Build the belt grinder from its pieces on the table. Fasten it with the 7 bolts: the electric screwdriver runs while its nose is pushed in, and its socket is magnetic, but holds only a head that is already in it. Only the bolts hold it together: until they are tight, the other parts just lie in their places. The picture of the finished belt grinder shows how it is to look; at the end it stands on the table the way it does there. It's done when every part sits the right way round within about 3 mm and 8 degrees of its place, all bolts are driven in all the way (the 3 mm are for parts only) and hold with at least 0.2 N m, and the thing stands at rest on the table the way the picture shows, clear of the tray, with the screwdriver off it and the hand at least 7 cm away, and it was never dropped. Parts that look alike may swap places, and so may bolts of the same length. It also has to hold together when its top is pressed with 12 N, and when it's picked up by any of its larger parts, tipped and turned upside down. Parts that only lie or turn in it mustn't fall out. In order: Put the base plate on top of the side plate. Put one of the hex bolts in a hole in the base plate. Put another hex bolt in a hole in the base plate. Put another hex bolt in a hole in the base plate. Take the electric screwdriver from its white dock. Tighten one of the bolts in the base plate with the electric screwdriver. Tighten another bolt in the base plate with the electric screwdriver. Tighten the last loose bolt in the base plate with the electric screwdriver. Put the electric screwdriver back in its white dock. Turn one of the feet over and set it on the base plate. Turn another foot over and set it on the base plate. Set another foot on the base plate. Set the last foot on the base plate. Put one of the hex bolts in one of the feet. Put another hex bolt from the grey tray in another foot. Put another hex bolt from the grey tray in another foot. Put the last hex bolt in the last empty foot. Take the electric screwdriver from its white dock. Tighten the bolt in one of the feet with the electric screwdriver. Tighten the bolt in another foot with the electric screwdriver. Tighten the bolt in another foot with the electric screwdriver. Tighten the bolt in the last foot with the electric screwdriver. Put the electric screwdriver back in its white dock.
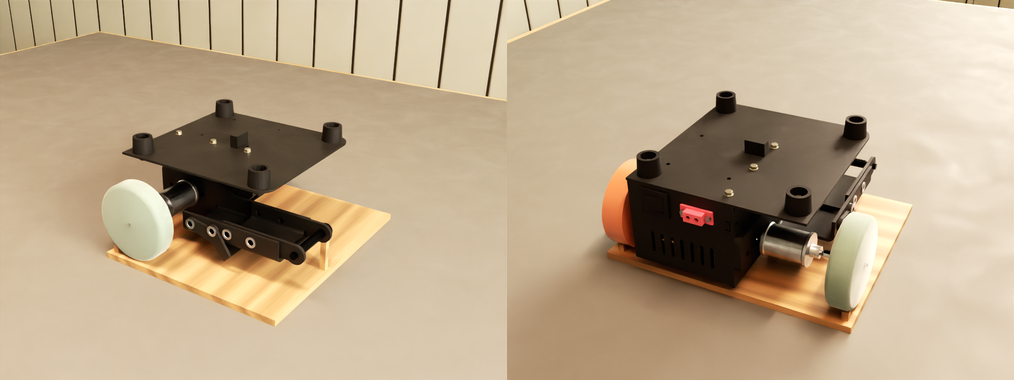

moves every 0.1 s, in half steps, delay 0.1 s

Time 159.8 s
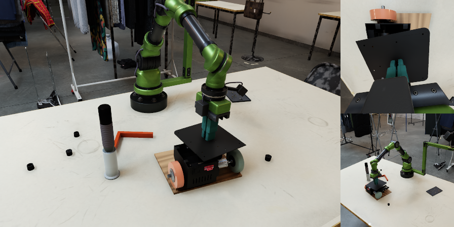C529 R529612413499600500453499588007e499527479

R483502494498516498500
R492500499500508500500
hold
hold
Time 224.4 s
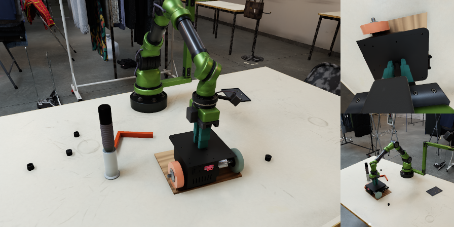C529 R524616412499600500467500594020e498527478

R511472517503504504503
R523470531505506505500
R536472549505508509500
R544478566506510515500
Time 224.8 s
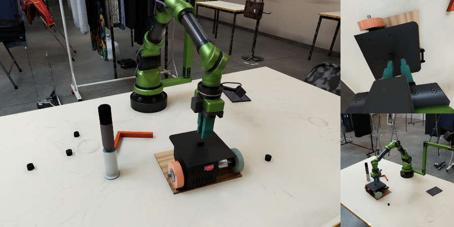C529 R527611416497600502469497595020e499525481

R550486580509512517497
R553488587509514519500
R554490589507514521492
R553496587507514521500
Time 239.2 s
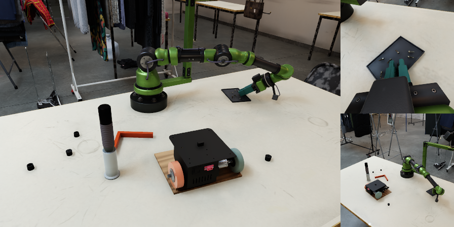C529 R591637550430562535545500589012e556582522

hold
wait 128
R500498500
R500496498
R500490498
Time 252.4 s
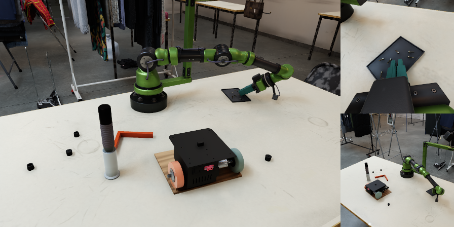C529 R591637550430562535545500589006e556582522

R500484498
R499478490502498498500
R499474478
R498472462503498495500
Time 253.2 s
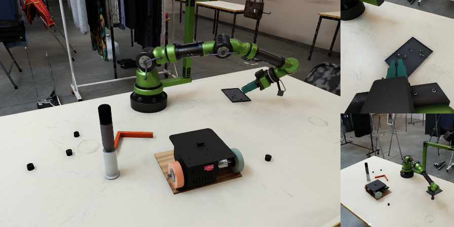C529 R590628537432565535541494591006e554570513

R486482403508492485500
R483482401508492485500
R482482404506492485500
R478480406506492483500
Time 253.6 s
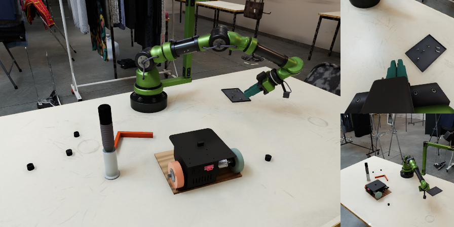C529 R586624516438570536534483592006e548560501

R474480409507492481500
R474478409507492481500e456464450
R475478411505492481500
R472480409505494479500
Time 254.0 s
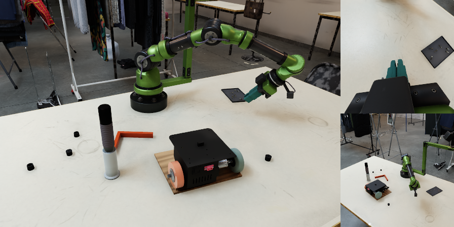C529 R580619493448577536525473593006e539551490

R470480407505494477500
R468480408504494475500
R464482410502496475500
R462482411502496475500
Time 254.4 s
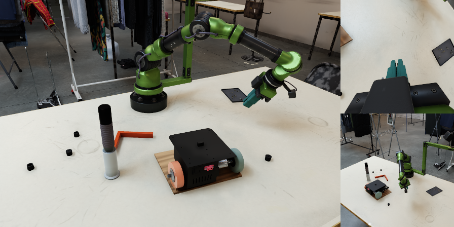C529 R573615473461585537515466593006e529545482

R462480411500496474500e440478464
R461480411500496472500
R461480413498496472500
R461482415496496472500
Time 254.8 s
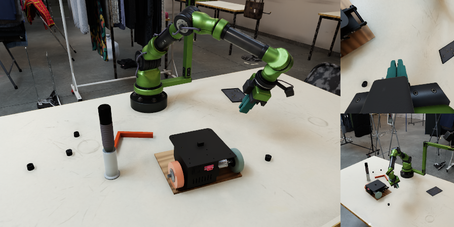C529 R565610453478591536505464593006e516539474

R457484415496494470500
R453488416494494471500
R452492420492496471500
R450496422492496471500
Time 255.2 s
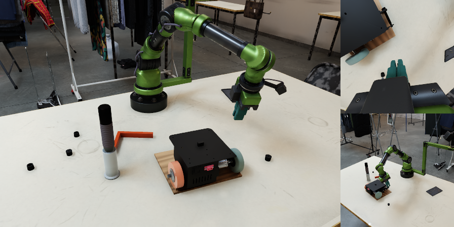C529 R555607435498595532494468595006e503536470

R448502421489496469500
R448506419487496470500e436508475
R447510417488494471500
R447516417486494474500
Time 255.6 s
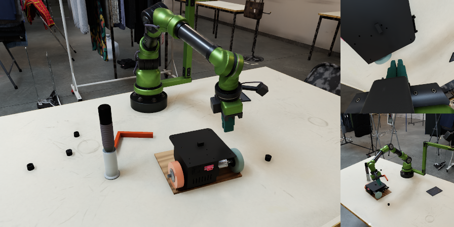C529 R545607419516595526485477596006e490536466

R448520421484496474500
R449520431484498476500
R455518444485500480500
R466514459488500486500
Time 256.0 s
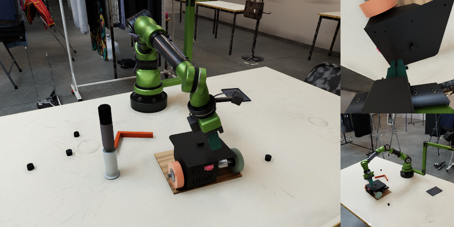C529 R532612401536592515478493597006e479541461

R476510475493500493500
R488504488497500496500
hold
hold
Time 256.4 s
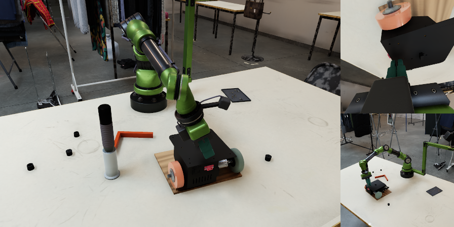C529 R528614396541591511478499598006e474543459

R500500500
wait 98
R502502500
hold
R504504501
R508506503
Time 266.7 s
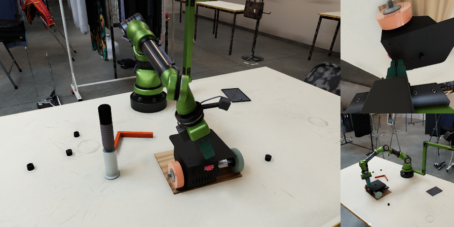C529 R528614396541591511478498598006e474544459

R508508503
R506506501
hold
hold
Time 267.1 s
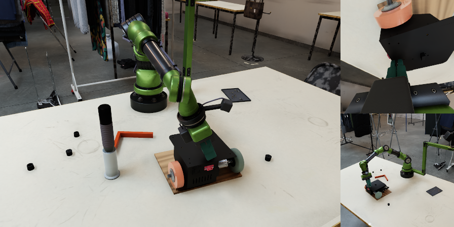C529 R529615396541591511478498598006e475544459

hold
hold
hold
hold
hold
hold
hold
hold
hold
hold
hold
hold
hold
hold
hold
hold
hold
R500500502
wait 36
R500502502
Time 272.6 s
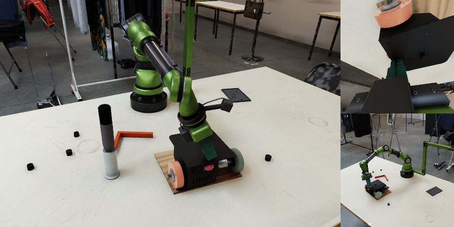C529 R530615396541591511478498598006e475544459

R500504502
R500504500
hold
R500502500
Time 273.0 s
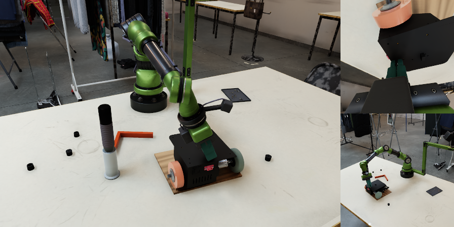C529 R530616397541591511478498598006e475544459

R500504500
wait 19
R500504498
hold
hold
R500504498
hold
hold
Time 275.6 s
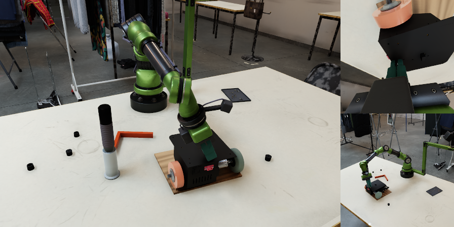C529 R530616396541590511478498598006e475544459

hold
hold
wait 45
R502498502
hold
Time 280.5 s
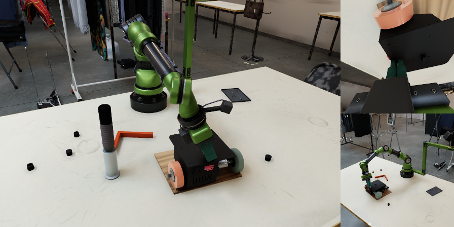C529 R530616396541591511478498598006e475544459

hold
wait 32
R500500500500500500514
R500500500500500500505
hold
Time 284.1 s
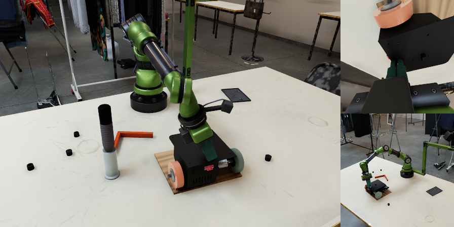C529 R530616397541591511478499598006e475544459

hold
hold
hold
hold
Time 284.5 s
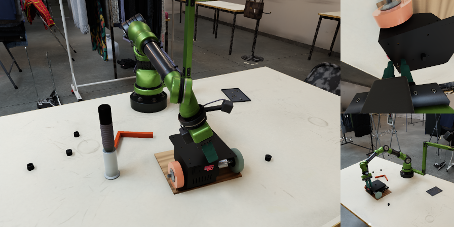C529 R530616397541591511478499598020e475544459

hold
hold
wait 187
R498496500
R498490500
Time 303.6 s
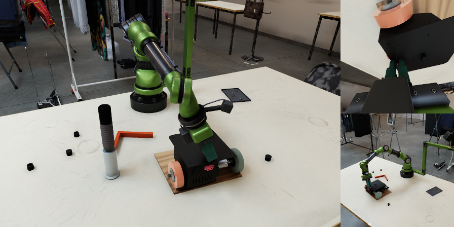C529 R530616397541591511478498598011e475544459

R498484500
R501480504498498502500
R506476513497494505500
R516478528495488509500
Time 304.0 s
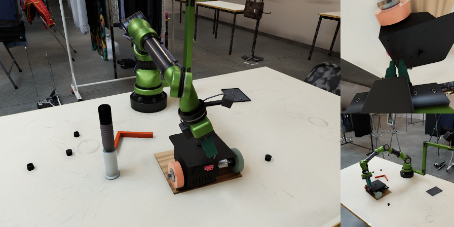C529 R530612397540591510477499597011e475542460

R527480545492480515500e518468524
R535486561489474522500
R542492579484468527500
R543498589482464527500
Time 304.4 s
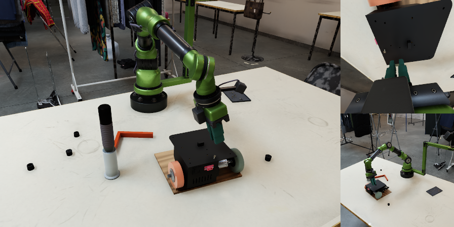C529 R536608408526596509461502592011e479535465

R544498591482462527500
R542498591482464527500
R539498589480464527500
R539502585479464525500e533474548
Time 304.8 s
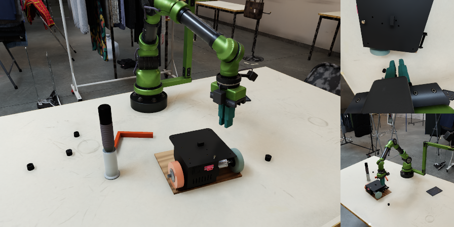C529 R545608426507600500439504579011e488525477

R539504583479464521500
R539508585479464519500
R541510587479464519500
R541512587476464518500
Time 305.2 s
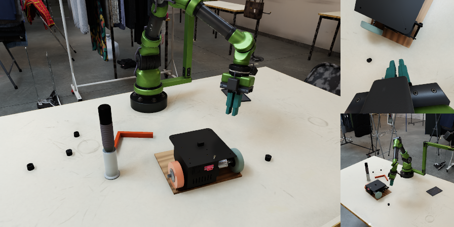C529 R554609447490598480417503556011e496520488

R539514589476464514500
R539514589475462510504
R541514587477460509500e530500528
R541512587477460507500
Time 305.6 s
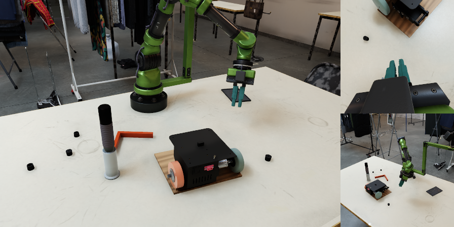C529 R562612464489592462406502533011e503518497

R539512589476458504500
R540514591478458501497
R540516593478456501500
R540516595480456499500
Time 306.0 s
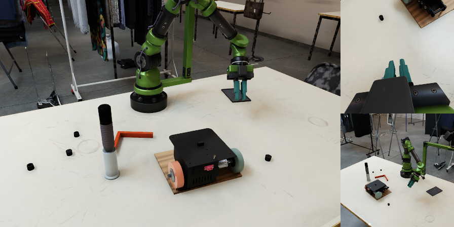C529 R573615486503582442400502497015e511519504

R538518593479456495507
R538520593481454495500
R538522595481454495500e543522534
R535522598483454492500
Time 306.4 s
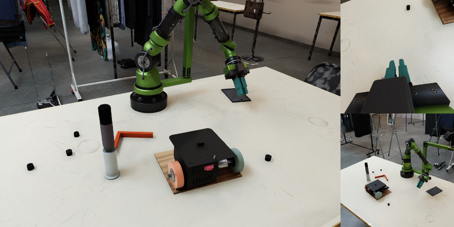C529 R580618505524572435406502467012e520522512

R531524601484454490500
R526524595487458492500e543532534
R521520584489466492500e545538518
R516516564491474493500e536534509
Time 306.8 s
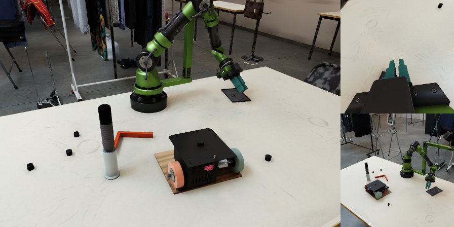C529 R588624529552561440424500435012e530528521

R510512543495482497500
R506506525498488498500e513512504
hold
hold
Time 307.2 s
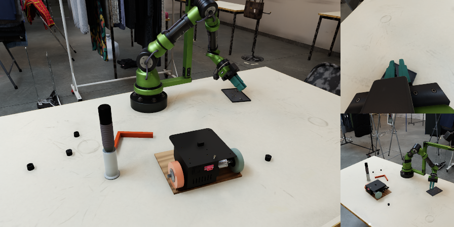C529 R590626537560557445432500426012e535534523

hold
R500500500
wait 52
R500504500
R500512500500502498500e512514496
R498524500
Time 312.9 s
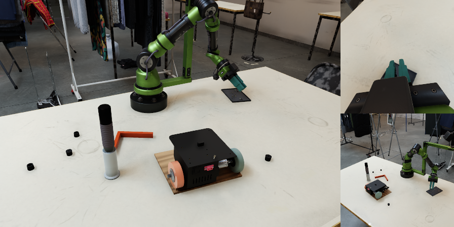C529 R590626537560558445432500426012e536534522

R496536499500504500500e531536493
R498540500e534544487
R500536500500504500500
R498526500e518526499
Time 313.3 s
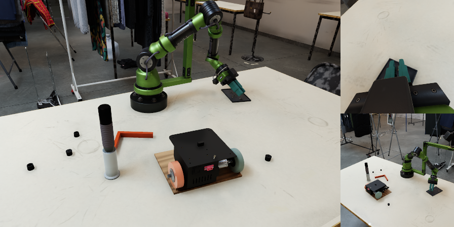C529 R589633537559557443431500428012e542542521

R498516500
hold
hold
hold
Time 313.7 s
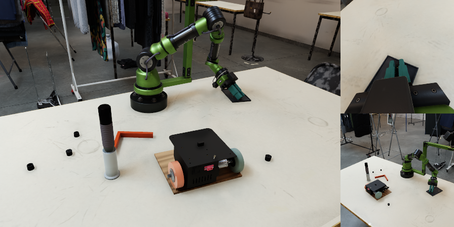C529 R589637537559557442430500429012e544545521

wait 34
R502500502
hold
R502500502
hold
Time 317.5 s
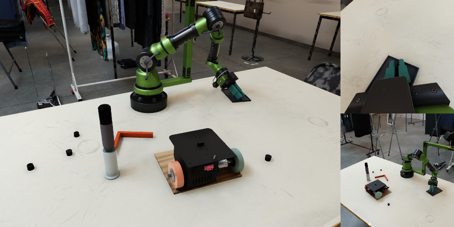C529 R589637537559557443430500429012e544545521

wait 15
R500500500500500500488
hold
hold
hold
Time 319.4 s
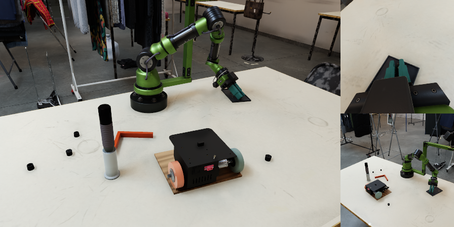C529 R590637537559557443430500429009e544545521

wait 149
R500498500
R500494500
R498488500
R498484498
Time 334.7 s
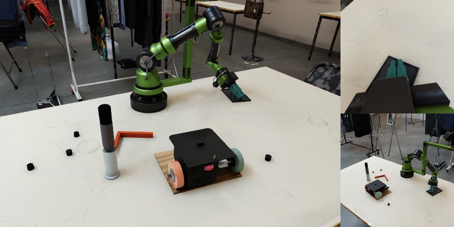C529 R590637537559557443430500429006e544545521

R499480490497498505500
R499476482494496511500
R495474466489492520500
R488476449484490529500
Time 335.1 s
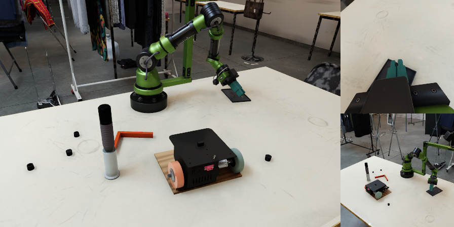C529 R589632535557558442431496428006e541541519

R484480434481486537500
R481484424478482544500
R478486418479482548500
R476486417479482548500
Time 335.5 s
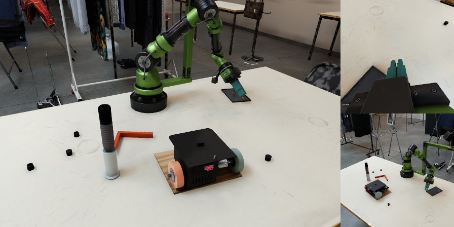C529 R586628521547564439444468423006e533533511

R472484417483480547500
R470482418485480547500e455474466
R468482420487480546500
R468482422488480544500
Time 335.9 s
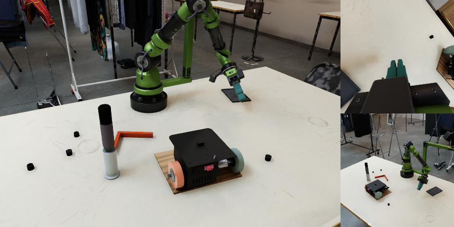C529 R580624503532570436472442423006e523527504

R468480422490480542500
R468478424494480541500
R468478424496482541500
R468478424496482539500
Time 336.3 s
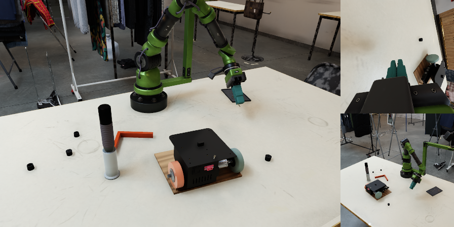C529 R573620486518574435505434425006e513521500

R465478426497480537500
R461478427501480534500
R461478427503480534500
R461478427503480534500
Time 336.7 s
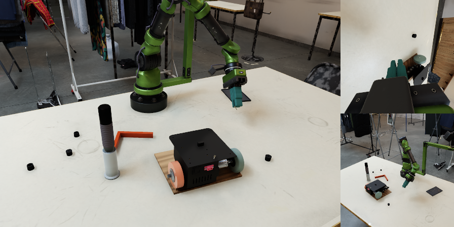C529 R565615470506577436533438429006e505518499

R459480431505480532500
R458480435506478529500
R456482436508476529500e470496488
R458486433508476529500
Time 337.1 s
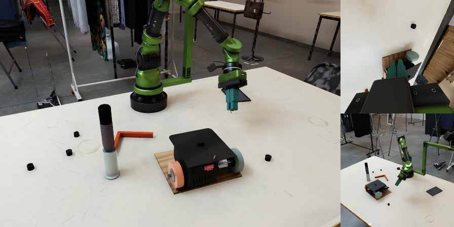C529 R556611454497580440558452434006e498516499

R456492436510476527500
R454494438512476527500
R453498440514474524500
R451506445516474524500
